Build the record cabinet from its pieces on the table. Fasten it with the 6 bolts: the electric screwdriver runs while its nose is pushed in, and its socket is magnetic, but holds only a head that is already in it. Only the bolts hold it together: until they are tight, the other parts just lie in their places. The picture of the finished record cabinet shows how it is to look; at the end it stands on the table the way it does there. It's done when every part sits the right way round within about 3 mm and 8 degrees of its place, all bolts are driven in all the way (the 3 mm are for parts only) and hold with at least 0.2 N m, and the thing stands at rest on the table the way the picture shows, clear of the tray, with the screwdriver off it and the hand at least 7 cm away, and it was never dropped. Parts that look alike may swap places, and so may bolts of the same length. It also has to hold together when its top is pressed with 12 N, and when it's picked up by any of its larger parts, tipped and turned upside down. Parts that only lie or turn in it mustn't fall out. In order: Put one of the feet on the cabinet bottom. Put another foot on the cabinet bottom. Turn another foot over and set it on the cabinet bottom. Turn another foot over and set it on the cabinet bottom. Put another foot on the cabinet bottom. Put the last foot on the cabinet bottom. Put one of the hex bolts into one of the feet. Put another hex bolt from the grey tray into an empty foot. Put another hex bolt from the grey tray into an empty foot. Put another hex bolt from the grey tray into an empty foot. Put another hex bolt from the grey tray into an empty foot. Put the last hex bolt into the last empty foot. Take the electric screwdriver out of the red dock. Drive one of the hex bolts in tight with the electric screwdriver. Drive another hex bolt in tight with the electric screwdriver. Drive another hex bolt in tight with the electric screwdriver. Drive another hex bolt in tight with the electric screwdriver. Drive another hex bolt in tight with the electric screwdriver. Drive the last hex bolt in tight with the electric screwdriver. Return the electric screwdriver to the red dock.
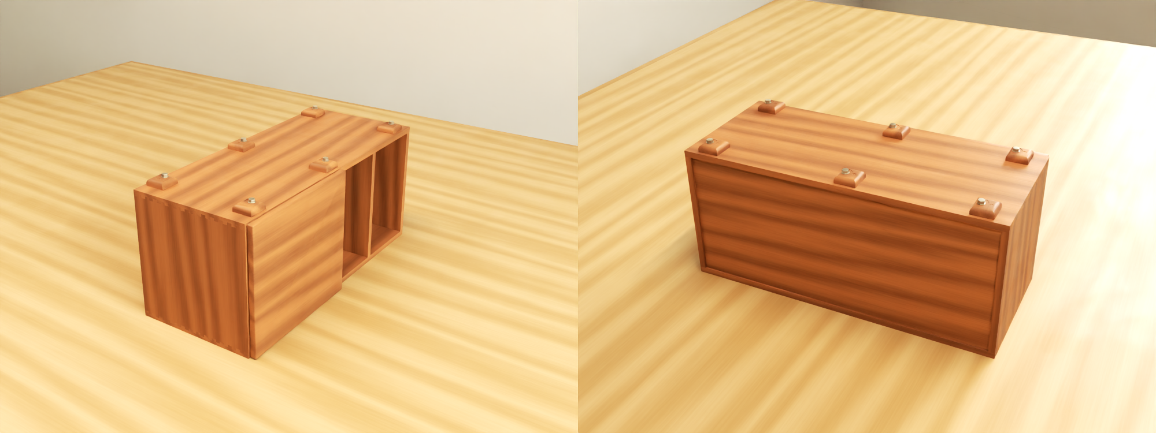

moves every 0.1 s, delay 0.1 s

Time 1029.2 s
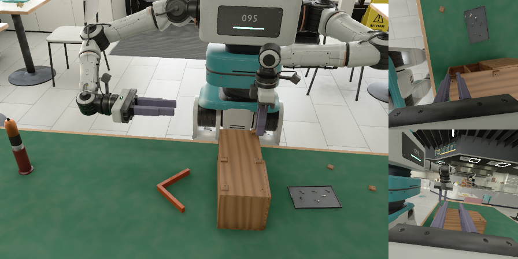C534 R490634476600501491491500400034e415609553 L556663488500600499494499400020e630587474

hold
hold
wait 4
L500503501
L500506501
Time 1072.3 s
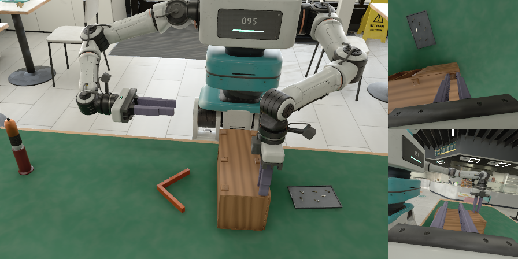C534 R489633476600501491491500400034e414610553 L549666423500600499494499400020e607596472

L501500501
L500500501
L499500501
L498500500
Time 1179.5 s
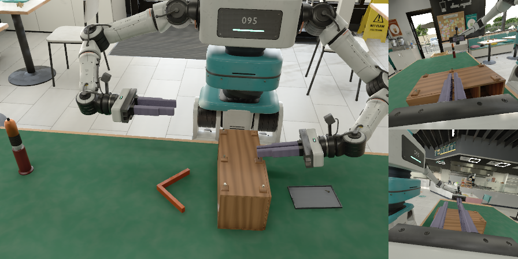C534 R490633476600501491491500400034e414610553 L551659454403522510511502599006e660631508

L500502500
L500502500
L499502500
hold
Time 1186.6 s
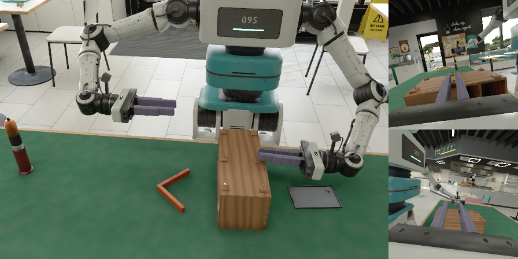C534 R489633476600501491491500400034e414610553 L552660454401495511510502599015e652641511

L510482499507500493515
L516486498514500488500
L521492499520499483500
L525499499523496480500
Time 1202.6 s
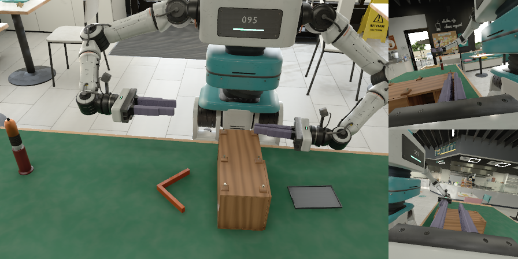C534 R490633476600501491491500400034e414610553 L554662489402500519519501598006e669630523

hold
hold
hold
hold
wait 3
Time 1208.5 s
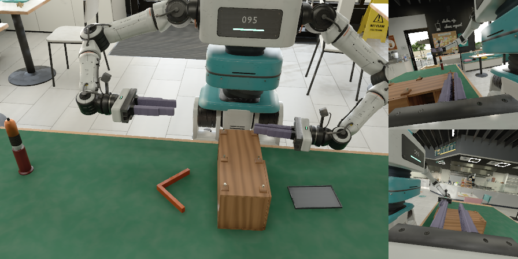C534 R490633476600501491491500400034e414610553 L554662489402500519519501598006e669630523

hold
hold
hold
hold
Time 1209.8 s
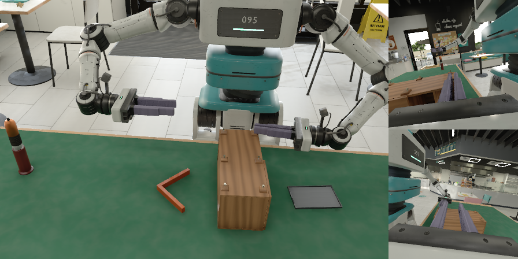C534 R490633476600501491491500400034e414610553 L554662489402500519519501598006e669630523

R500500500500500500530 L500501500500500500514
R496502500500500503500 L500500500500500500509
R491504501500500506500
R483505502499500511500 L501496499
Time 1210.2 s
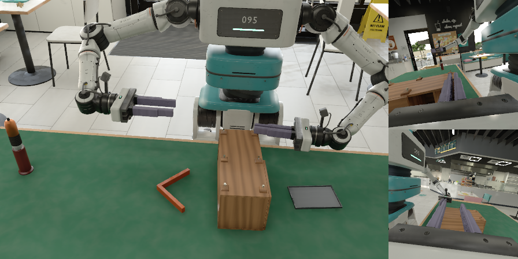C534 R488634476599504491491500400055e414609553 L554662489402500519519501598006e669630523

R476506502499499515500 L502490499
R470507502500499519500 L501484496500499498500
R466509502500499521500 L498481491500497496486
R464509502499499521500 L489484481499495494500
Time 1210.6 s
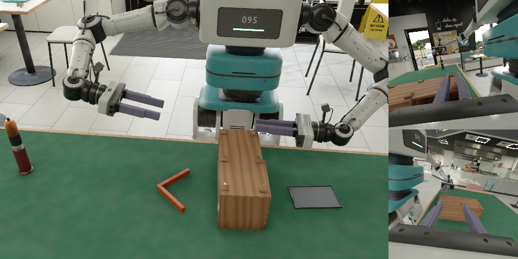C534 R477637477596528492492497400064e413602555 L554657487402502518518500598020e671627523

R464509503499498521500 L478489471499493492500
R464508502500498522500 L472497466500491490500e491494475
R463508502500499522500 L472504464500490488500
R462508502499499522500 L479511471499490488500
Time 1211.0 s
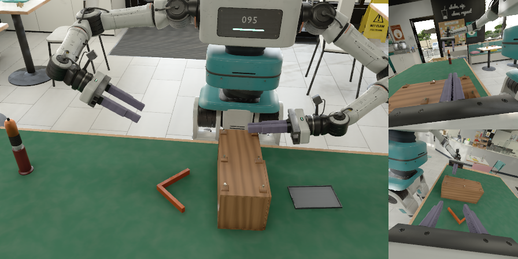C534 R462641478582557493496494400064e412597557 L545654475401515507507499600002e669624516

R461509502499499522500 L487516480499491489500
R461508502500499521500 L494517489500493491500
R461508501500499521500 L498515495500495494500
R461507501499499522500 L499512498500497497500
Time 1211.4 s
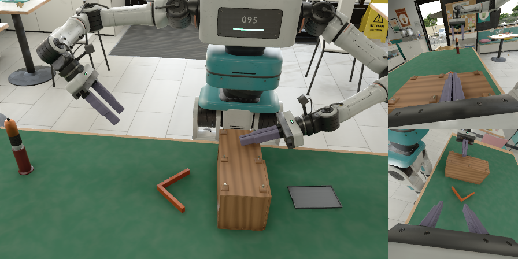C534 R445645478560580493500492400064e411594558 L540660467405529496495500600002e666620508

R462507502499498522500 L500509500
R461506502500498522500 L501506500
R461506502500499522500 L500504499
R460506502499499521500 L499504500
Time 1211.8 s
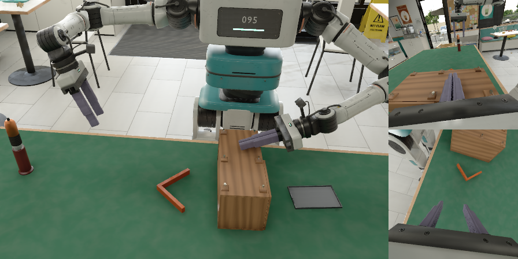C534 R427649479530595493505492400064e411592558 L540663467405531494494500600002e666621507

R459506503499499521500 L500504500
R459506503500499522500 L500504500
R460506501500499522500 L500504501
R461506500500499522500 L500506501
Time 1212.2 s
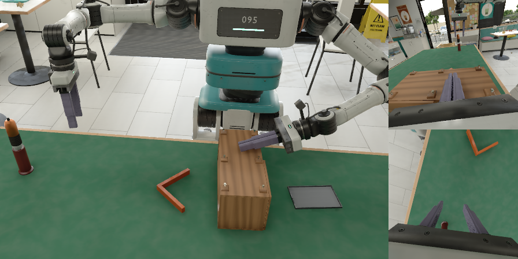C534 R409652480499600492509493401064e411591560 L540664467405531494494500600002e665622507

R461506500499499522500 L500507501500500499500
R461506500499499522500 L501509501
R461506500499499522500 L501510501
R461507499500498521500 L502511500
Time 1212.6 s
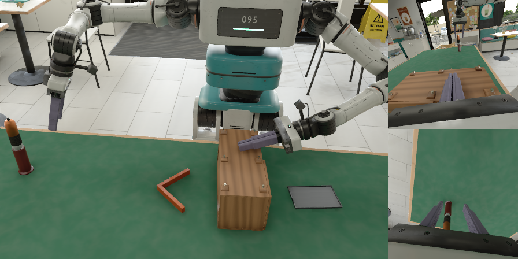C534 R392655480466594491513495401064e411590561 L539664467405529494494501600002e665623508

R462507499500499521500 L502511500
R465507499499499521500
R468508499499499519500
R475509499500499515500
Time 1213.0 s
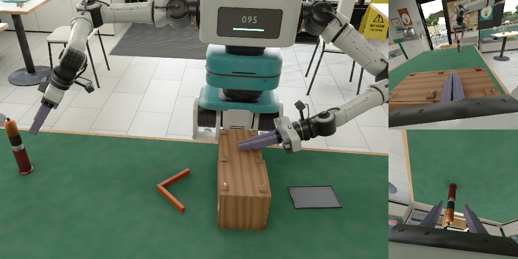C534 R375658480439579489516498401064e411591561 L539664467404529494494501600002e665624508

R482509499500499510500
R488507499500500506500
R492505498
R497504498
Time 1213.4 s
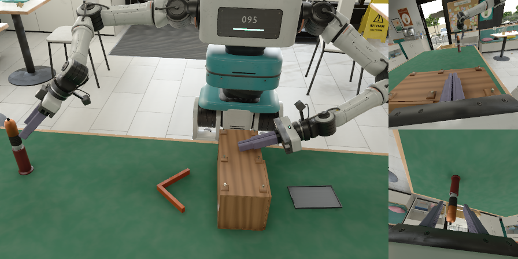C534 R368661479429570489516500401064e411593560 L539664467404529494494501600002e665624508

R499502499
hold
hold
hold
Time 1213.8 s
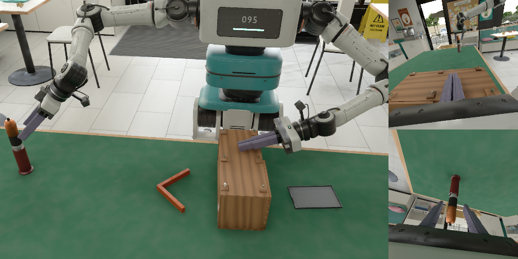C534 R367662479429570489516500401064e411594560 L539664467404529494494501600002e665624508

hold
hold
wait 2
R498502499500500500492
R495505499
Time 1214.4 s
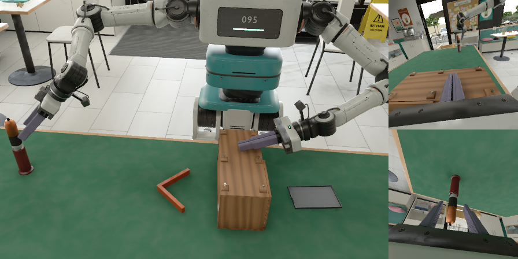C534 R367662479429570488516500401064e411594560 L539664467404529494494501600002e665624508

R493507499
R493506499
R494505499
R495505499
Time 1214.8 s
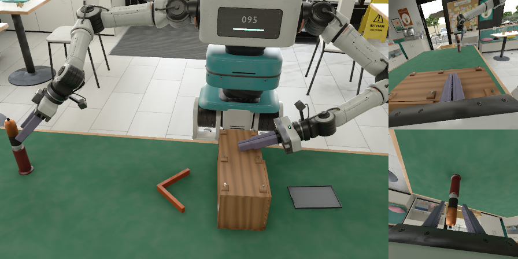C534 R364664479429570489516500401056e411595559 L539664467404529494494501600002e665624508

R495505499
R496504498
R495505498
R492507498
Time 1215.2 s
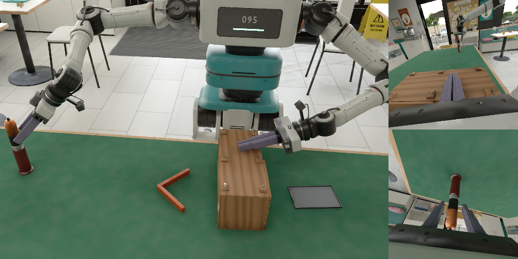C534 R362666479430570488516500401056e411596559 L539664467404529494494501600002e665624508

R491509498
R490510498
R490511498
R490511498
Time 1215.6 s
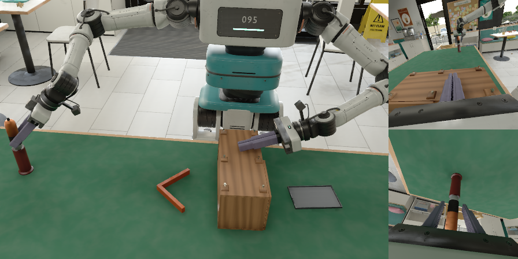C534 R358670478429570489516500401056e412598557 L539664467404529494494501600002e665624508

R492508499
R496503499
hold
hold
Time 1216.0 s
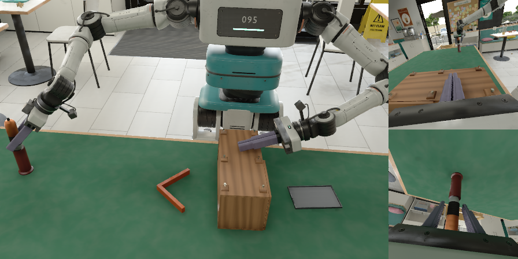C534 R355672478429570488516500401056e412600556 L539664467404529494494501600002e665624508

R500501499500500500460
R500501499500500500460
R500501500500500500460
hold
R500500499500500500460
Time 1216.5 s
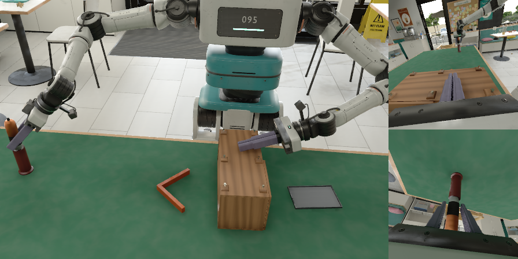C534 R355673478429570488516500401035e412600556 L539664467404529494494501600002e665624508

R500501500501500500490
R500501500501500500490
R500501500500500500490
hold
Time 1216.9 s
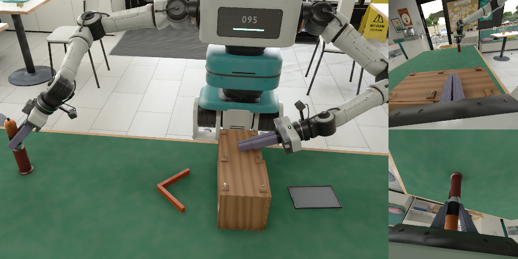C534 R355672477429570488517500401033e412600556 L539664467404529494494501600002e665624508

hold
hold
hold
hold
hold
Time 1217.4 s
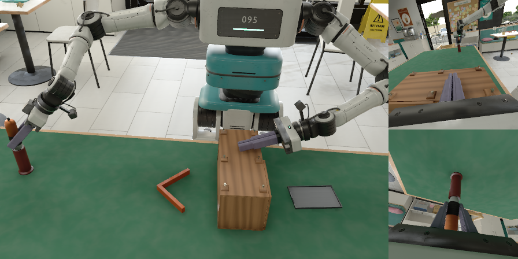C534 R355672477429570488517500401033e412600556 L539664467404529494494501600002e665624508

hold
hold
hold
hold
hold
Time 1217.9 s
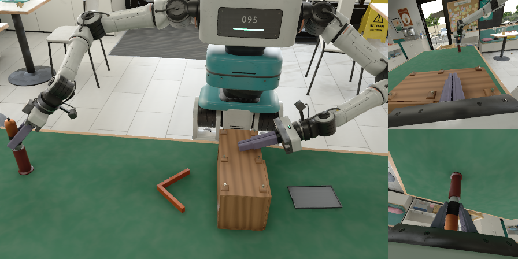C534 R355672477429570488517499401033e412600556 L539664467404529494494501600002e665624508

hold
hold
hold
hold
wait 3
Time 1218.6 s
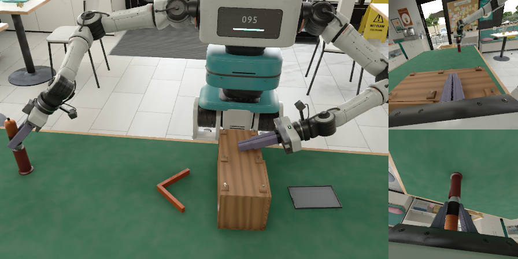C534 R355672477429570488517499401033e412600556 L539664467404529494494501600002e665624508

hold
hold
hold
hold
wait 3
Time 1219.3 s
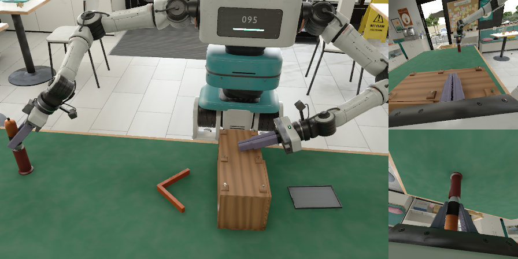C534 R355672477429570488517499401033e412600556 L539664467404529494494501600002e665624508

R500500500
R500496500
R500491500
R500481500
R500472498
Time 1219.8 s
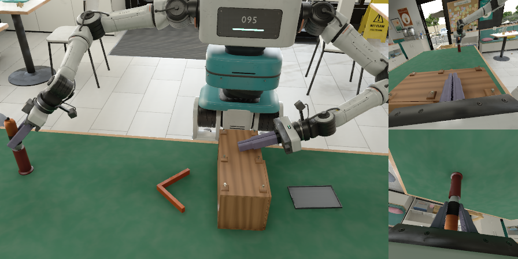C534 R355671478430570488516500401033e412599557 L539664467404529494494501600002e665624508

R500464498
R501459499
R502454500498503498500
R506452499495506495500
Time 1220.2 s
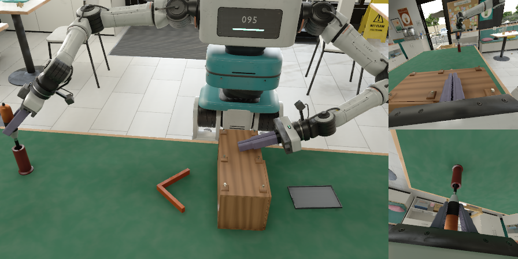C534 R356657478430570488517500401033e411594559 L539664467404529494494501600002e665624508

R519460493492510492500
R534471487489514489500
R543481483488518487500
R546486482487520486500e503511474
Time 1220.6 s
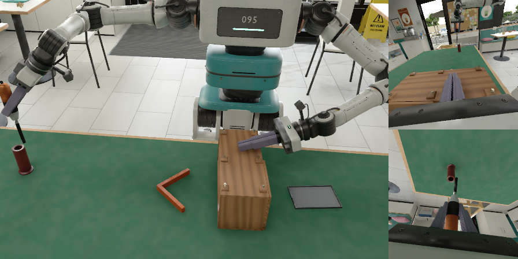C534 R364639475437577489501487401033e411593558 L539664467404529494494501600002e665624508

R549489481487521486500
R551490481488522486500
R552492482490523485500
R552493482491524485500e507503469
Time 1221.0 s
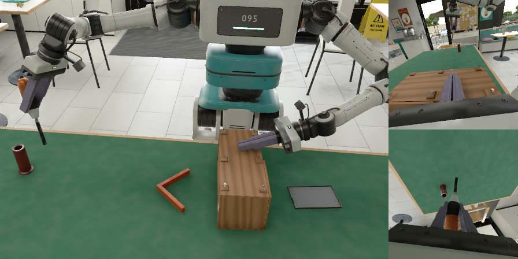C534 R385633468452587491467473410033e413598546 L539664467404529494494501600002e664623509

R551494482492524486500e506494473
R551492483493524486500e507491475
R552493483494524485500e507486478
R552495483495525486500e507485480
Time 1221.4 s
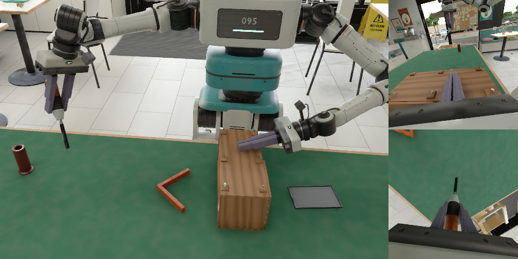C534 R407630461470595494431474432033e417597533 L539664467404529494494501600002e665624508

R552495483496525486500e509488479
R552496483497525486500e510491479
R552497483499525486500e510489481
R552497483500525486500e510486481
